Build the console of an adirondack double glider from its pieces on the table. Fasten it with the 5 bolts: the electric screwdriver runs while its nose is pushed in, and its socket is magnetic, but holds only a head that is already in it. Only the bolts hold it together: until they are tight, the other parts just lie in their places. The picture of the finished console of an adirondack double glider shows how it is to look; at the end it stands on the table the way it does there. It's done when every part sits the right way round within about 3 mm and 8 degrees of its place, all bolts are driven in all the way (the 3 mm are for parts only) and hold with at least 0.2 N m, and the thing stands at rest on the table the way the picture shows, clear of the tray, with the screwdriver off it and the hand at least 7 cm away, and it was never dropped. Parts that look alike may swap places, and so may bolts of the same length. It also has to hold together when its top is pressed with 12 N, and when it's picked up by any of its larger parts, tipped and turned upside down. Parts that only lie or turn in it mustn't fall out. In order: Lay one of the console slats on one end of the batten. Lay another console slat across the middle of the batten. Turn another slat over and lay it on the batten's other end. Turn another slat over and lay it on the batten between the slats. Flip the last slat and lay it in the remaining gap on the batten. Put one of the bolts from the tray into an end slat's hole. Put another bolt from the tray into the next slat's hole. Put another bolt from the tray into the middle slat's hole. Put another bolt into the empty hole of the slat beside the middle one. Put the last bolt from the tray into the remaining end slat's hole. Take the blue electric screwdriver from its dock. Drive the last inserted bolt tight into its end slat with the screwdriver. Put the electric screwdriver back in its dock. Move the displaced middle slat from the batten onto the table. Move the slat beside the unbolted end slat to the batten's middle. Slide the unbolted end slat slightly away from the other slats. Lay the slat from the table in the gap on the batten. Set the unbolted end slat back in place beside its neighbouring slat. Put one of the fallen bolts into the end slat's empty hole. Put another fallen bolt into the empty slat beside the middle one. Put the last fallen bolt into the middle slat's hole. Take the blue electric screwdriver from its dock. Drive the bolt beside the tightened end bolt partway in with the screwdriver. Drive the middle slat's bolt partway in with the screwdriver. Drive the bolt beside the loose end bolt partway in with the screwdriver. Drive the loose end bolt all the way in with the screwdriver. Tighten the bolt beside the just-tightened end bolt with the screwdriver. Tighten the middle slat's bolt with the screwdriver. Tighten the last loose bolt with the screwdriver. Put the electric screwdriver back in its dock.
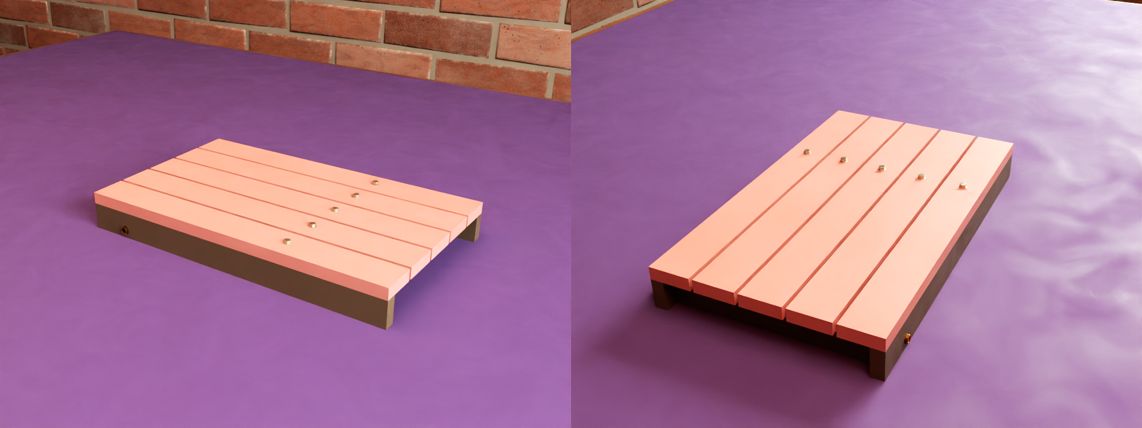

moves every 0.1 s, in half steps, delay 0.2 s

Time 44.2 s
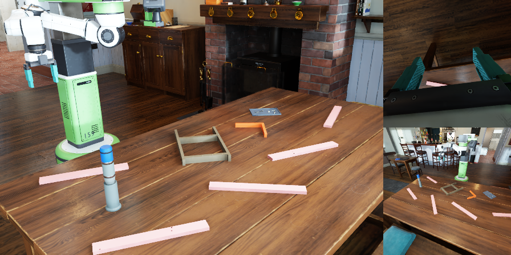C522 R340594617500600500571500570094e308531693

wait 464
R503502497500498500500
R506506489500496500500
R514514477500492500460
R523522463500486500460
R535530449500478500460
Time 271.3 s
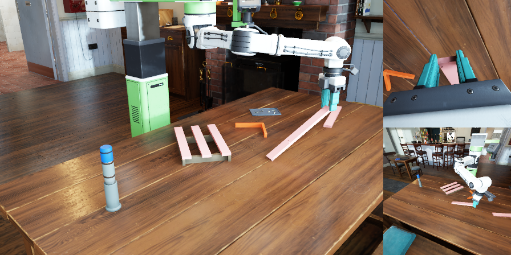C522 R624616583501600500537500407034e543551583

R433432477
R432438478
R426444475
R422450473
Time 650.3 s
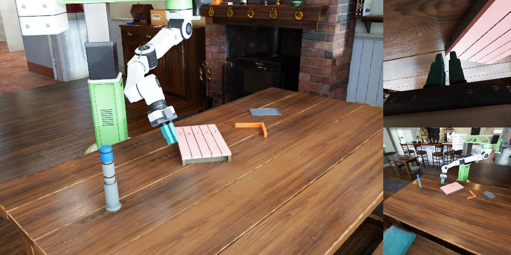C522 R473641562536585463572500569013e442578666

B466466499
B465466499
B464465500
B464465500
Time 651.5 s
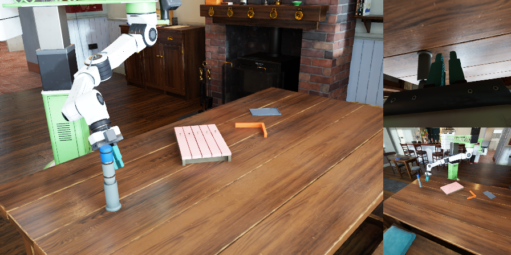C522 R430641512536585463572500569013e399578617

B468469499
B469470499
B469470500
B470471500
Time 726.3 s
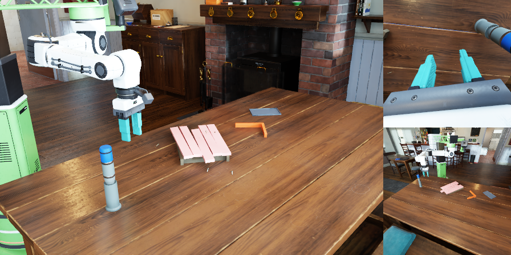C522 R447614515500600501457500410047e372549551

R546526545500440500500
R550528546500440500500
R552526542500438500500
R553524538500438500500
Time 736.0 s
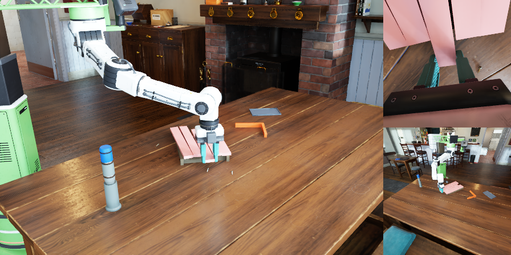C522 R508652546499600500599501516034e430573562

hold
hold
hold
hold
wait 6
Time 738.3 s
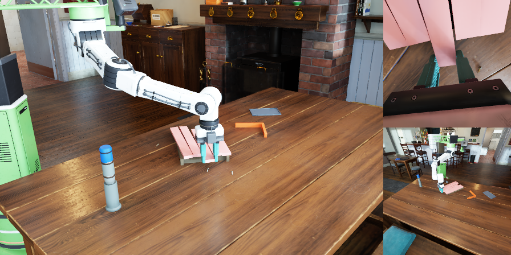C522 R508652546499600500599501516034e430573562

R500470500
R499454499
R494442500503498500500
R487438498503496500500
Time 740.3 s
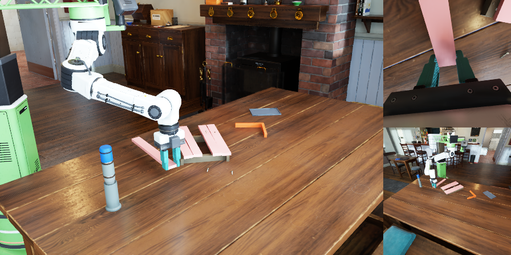C522 R474651531500600500585500553034e396571551

R500520500
R499510499
hold
R500500500
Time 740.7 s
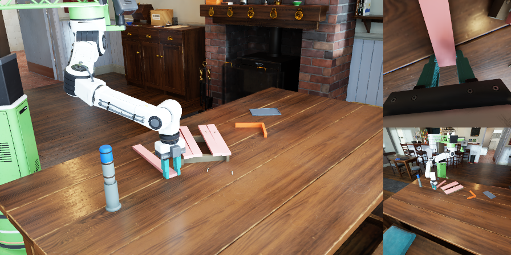C522 R474659531500600500585500553034e398575552

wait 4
R500502500500500500514
R500502500500500500513
hold
hold
hold
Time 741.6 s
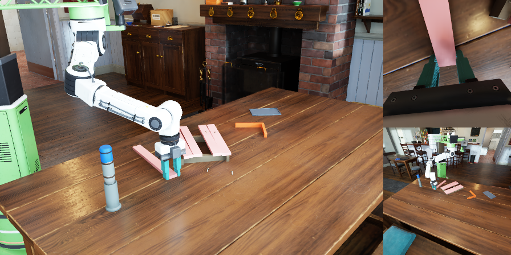C522 R474659531499600500585501553037e398576553

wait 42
R500496500
R500488500
R500476500
R501462504
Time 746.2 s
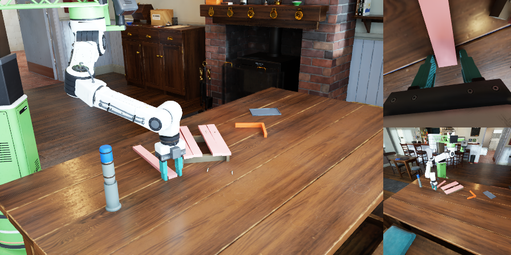C522 R474659531499600500585500553047e398576553

R506450513500502500473
R514446525500504500500
R525452542500508500500
R535460560500510500500
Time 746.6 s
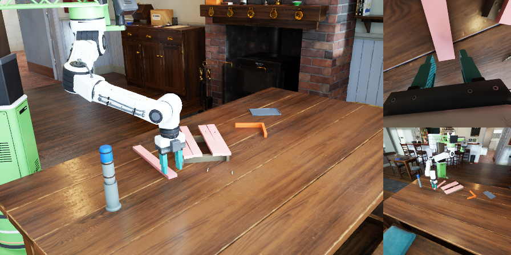C522 R474652532500600500585500553047e397571552

R543470572500512500500
R550476579501514501500e539496505
R551482583503514500500
R548486583501514499500
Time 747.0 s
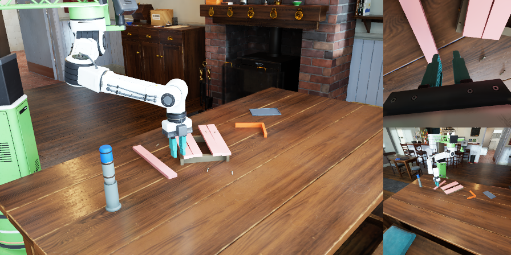C522 R481643544500600500589501546020e401566551

R547486582500514500500
R550494582500512500500
R550498582500512500500
R551502583500514500500
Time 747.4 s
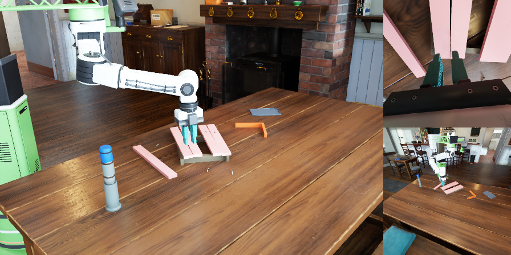C522 R491640562499600500593501537020e411566553

R551506583500514500500
R551508583500514500500
R548510583501514499500
R548512583501514499500
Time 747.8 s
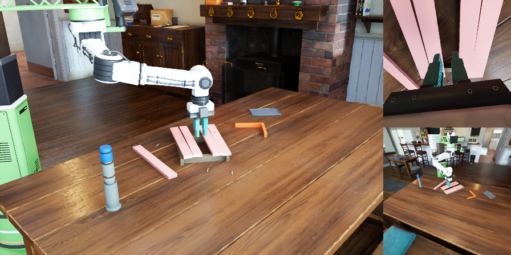C522 R502640580499600500596501527020e424566558

R546514577500514500500
R540512569500512500500
R533510554500508500500
R522506537499506499500
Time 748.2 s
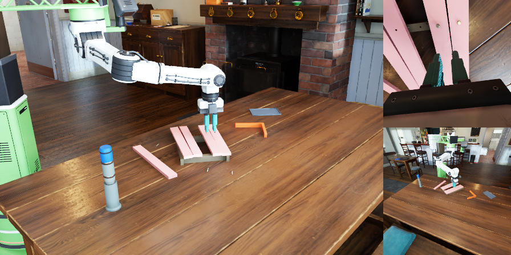C522 R512643597499600500599501517020e438568566

R513502521
R504500507
R501500501501500499500
hold
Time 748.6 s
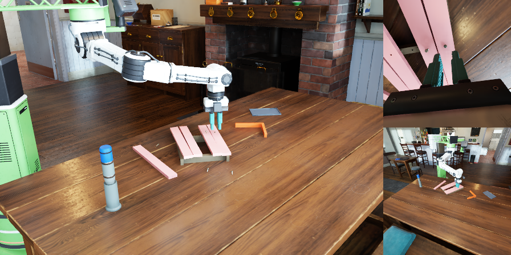C522 R517644606499600500599501512020e445569571

hold
hold
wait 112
R495498507500500500487
R489498518
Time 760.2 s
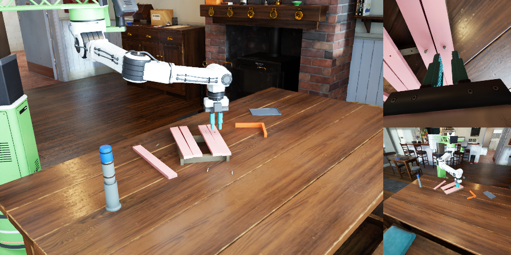C522 R518644606500600500599500512020e445570571

R480500532
R471502545
R466502555
R466500558
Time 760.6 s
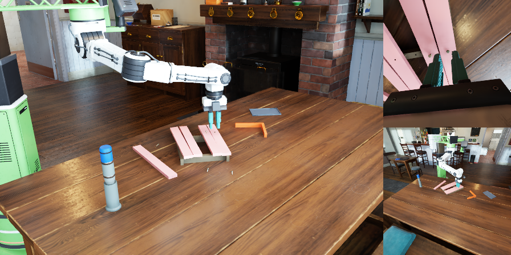C522 R515644610500600500599500512020e444569571

R466500558
R467502556
R475506547
R486514529501502501500
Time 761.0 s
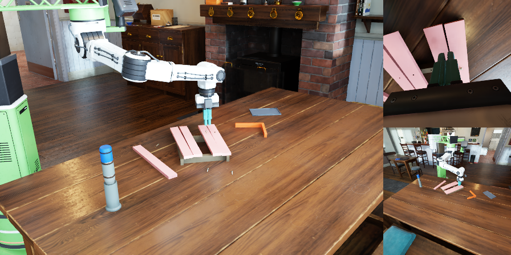C522 R508645621500600500599500512005e445569571

R492518512
R497518506
R499514501
R500508500
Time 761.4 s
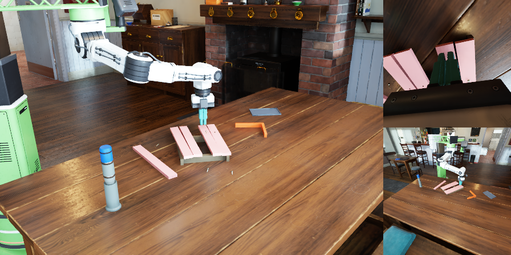C522 R504647628499600500599501511005e446571572

R501504499
R500504500
R500504500
R500504500
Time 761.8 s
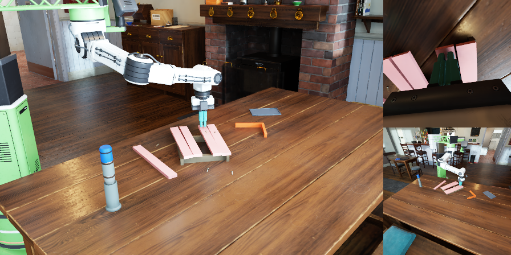C522 R504650628499600501599501511005e446572573

hold
hold
R501500501
R503502500
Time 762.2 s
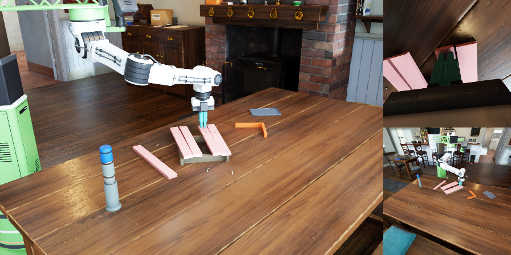C522 R504650628499600501599501511005e446572573

R503502500
hold
R503500500
hold
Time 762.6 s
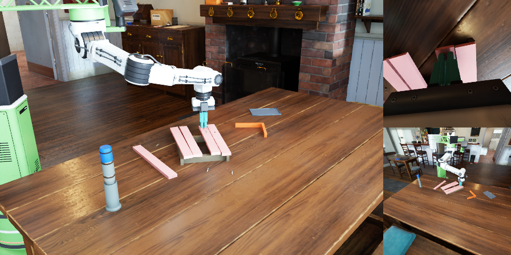C522 R505651628499600501599501511005e447573573

R501498499
hold
R500498500
R500498500
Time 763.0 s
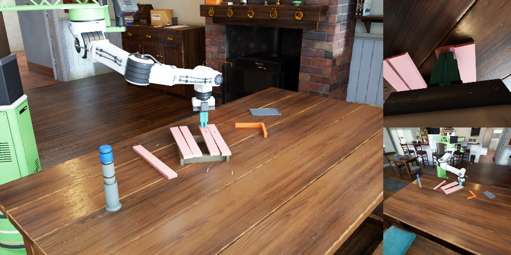C522 R505650628499600501599501511005e447573573

hold
R500496500
R500492500
R500482500
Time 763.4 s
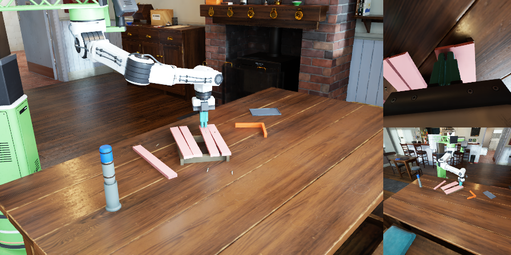C522 R505650628499600501599501511005e447572573

R500476500
R500476500
R500484503
hold
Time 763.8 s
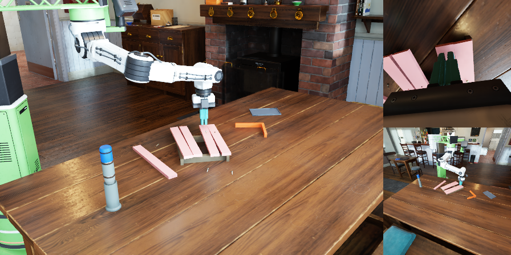C522 R505646628499600500599501511005e447570573

R500496500
hold
hold
hold
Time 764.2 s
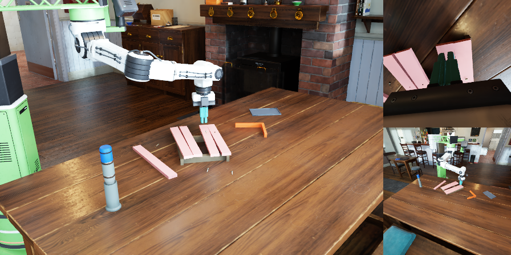C522 R505645628499600501599501511005e447569573

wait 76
R491500502
R480500507500498500500
R464502514500496500500
R448502520500494500500e482506486
R440504520500494500500
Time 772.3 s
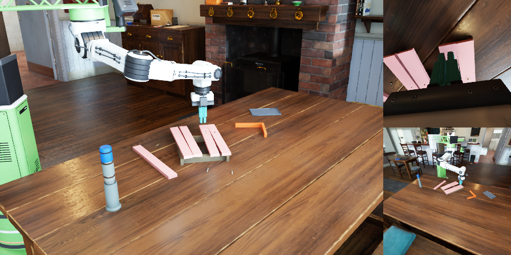C522 R503645629499600501599501512005e446569572

R437504519500494500500
R437504519500494500500
R440506520499492501500
R454510515
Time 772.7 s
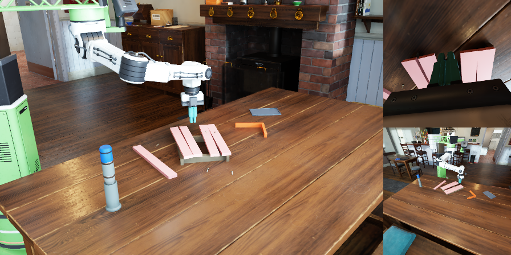C522 R491646633500600500599500516005e442570569

R470516508
R484522501501498501500
R494520497
R501514489500500500500
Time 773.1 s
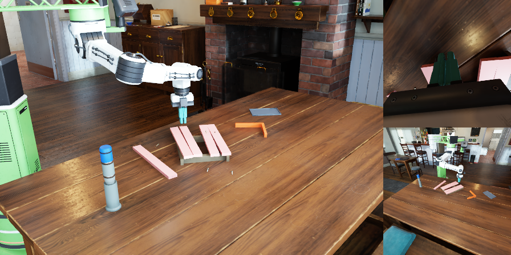C522 R481648636499600500598501520005e440571567

R502506482
R505500476
R507498475
R505498476
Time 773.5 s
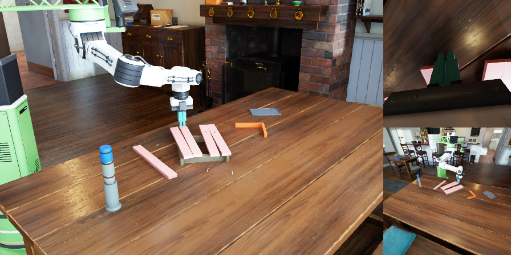C522 R481651634499600500598501520005e438572567

R505498476
R505496479
R504492486
R502478493e492494494
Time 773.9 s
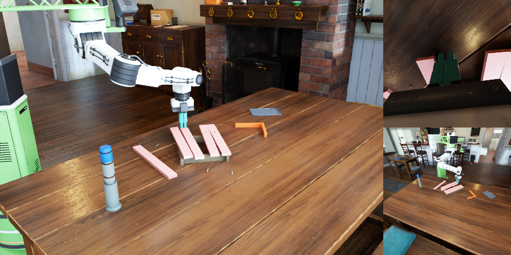C522 R482651629499600500598501520005e435571565

R499460499500500500540
R502454490500500500540
R507456472500500500540
R511470444500500500540
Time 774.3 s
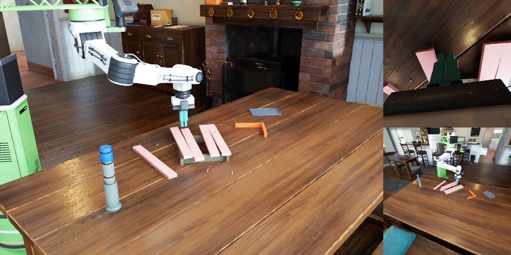C522 R483647627499600500598501520005e434569563

R514486417500500500540
R518498400500500500536
R518500398
R519500399
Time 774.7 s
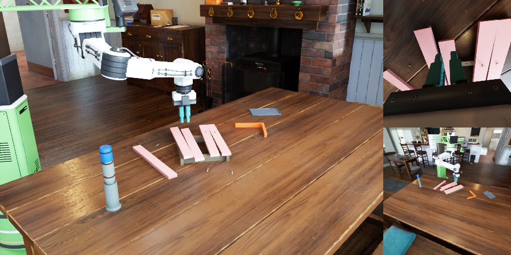C522 R485640616499600500598501520020e427564559

R522500396
R521500395
R518500395e476508492
R517498396
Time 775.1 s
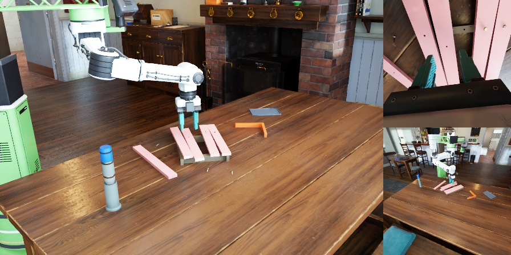C522 R490640594499600500598501520047e419563556

R518498400
R521498403
R520502406
R517506415
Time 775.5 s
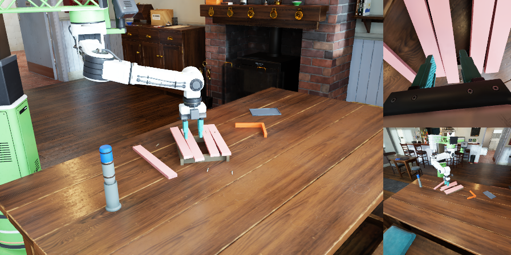C522 R494640571499600501598501521047e415564554

R512512427
R510514445
R509512462
R505508479
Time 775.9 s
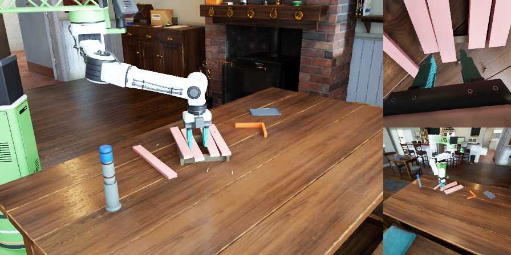C522 R498642553499600501598501520047e417566555

hold
hold
R500500500
hold
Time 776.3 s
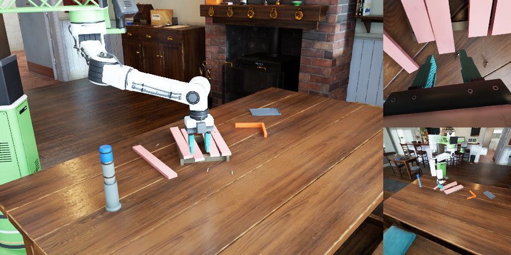C522 R499643548499600501598500521047e419567556

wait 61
R500506503
R500514506
R498524507500502500500
R497530506
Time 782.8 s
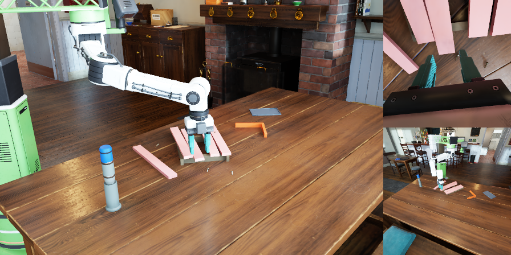C522 R499644548500600500598500520047e419568556

R497530506
R498526504
R500520503
R500510500
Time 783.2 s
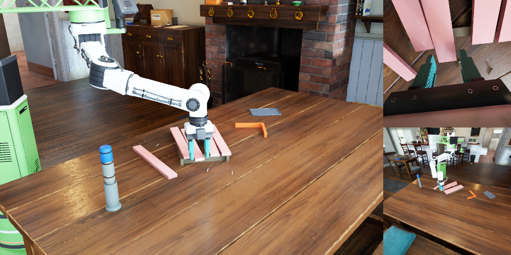C522 R498651549500600500598500519047e419571556

R500504500
R500500500500500500460
R500500500500500500460
R500498500500500500460
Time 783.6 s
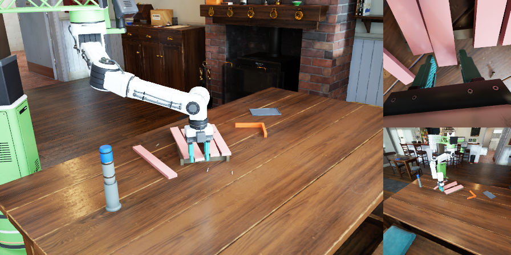C522 R498653549499600500598500520047e419572557

hold
R500498500500500500462
hold
hold
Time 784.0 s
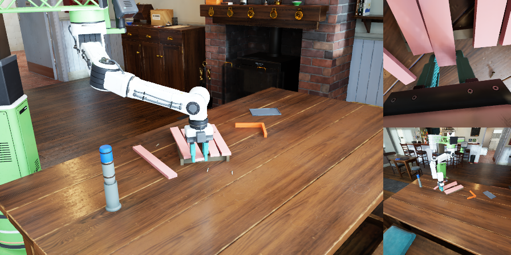C522 R499653549499600500598500519035e419572557

hold
hold
hold
hold
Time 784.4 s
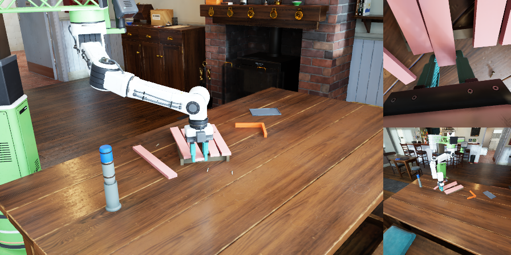C522 R498653549499600500598500520034e419572557

hold
hold
hold
hold
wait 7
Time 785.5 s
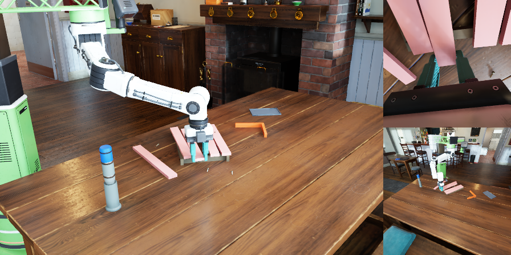C522 R499653549499600500598500520034e419572557

hold
hold
hold
hold
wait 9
